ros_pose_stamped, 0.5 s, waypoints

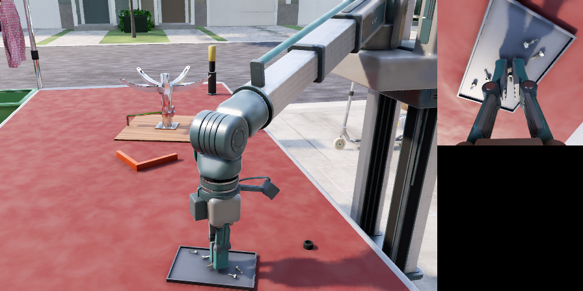R 669 611 24, 0 2 -100, -16 99 2, 6. Base. Camera 783 1169 456, -19 -91 -36, -98 20 0
pose: {position: {x: 0.6689, y: 0.6113, z: 0.0238}, orientation: {x: -0.079, y: 0.997, z: 0.008, w: 0.003}}
gripper: {position: 0.0062}
base: {forward: 0.0000, left: 0.0000, turn_left: 0.000}

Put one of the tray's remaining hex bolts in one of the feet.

pose: {position: {x: 0.6011, y: 0.5924, z: 0.0452}, orientation: {x: 0.104, y: 0.961, z: 0.147, w: -0.209}}
gripper: {position: 0.0004}
base: {forward: -0.0001, left: 0.0001, turn_left: 0.000}
